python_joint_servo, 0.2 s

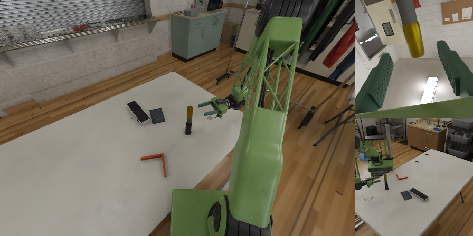R joints 14 47 126 54 94 6, 590 71 190, -38 93 0, -93 -38 0, 66. Torso joints 587. Base. Head 2 48. Camera 19 197 747, 67 2 -74, 3 -100 0
arm.servo_j([0.239, 0.822, 2.198, 0.938, 1.644, 0.104])
arm.gripper.move(0.066)
torso.move(0.587)
base.move(0.000, 0.000, 0.000)
head.move(0.034, 0.836)

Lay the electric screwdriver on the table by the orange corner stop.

arm.servo_j([0.194, 0.835, 2.238, 0.980, 1.606, 0.074])
arm.gripper.move(0.062)
base.move(0.000, 0.000, 0.001)
